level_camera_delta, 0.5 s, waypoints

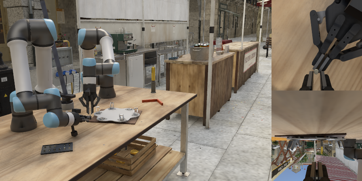R -284 500 1486, 49 25 84, -87 0 50, 3. L -273 462 1519, 0 97 -23, -100 0 -2, 12. Camera 576, 0 23 97, 100 2 0

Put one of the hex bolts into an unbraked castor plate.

R500500500500500500498 L500503500500500500488
